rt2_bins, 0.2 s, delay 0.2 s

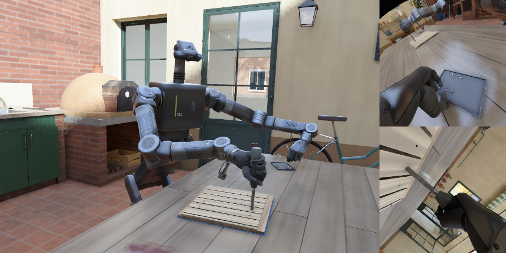R 736 -198 910, 76 -64 -11, 62 76 -17, 0, tips 35 63 103, 20 37 70, 5 35 70, -9 30 65, -21 30 64. L 423 492 791, -23 -11 -97, -18 98 -7, 6, tips 17 -32 106, 18 -62 108, 6 -43 74, -10 -40 67, -22 -39 59. Base. Camera 1284 -923 1198, -77 62 -14, 62 78 3

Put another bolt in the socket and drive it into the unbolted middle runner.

0 128 128 140 128 128 128 255 128 128 128 128 128 128 128 128 128 128 128 128 128 128 128 128 128 128 128 128 128 238 128 128 128 128 128 128 128 128 128 128 128 128 128 128 128 128 128 128
